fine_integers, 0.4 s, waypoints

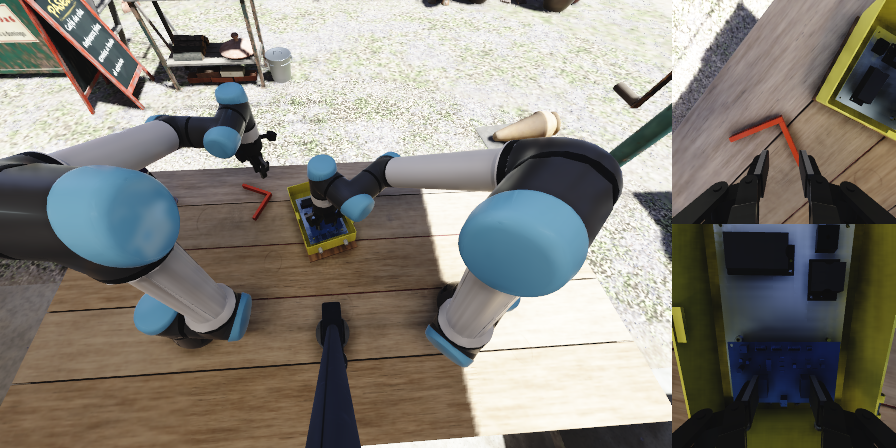R 351 3 83, 0 -1 -100, 29 -96 0, 50. L 532 227 171, 0 0 -100, -74 -67 0, 33. Camera -94 -4 847, 50 -3 -87, -6 -100 0
35137,341,8260,31038,4522,-39,5032,53184,22741,17076,28733,-12673,-51,3303

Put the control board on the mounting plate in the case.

35224,334,7513,31065,4520,12,4090,53192,22727,17082,28730,-12675,-51,3303
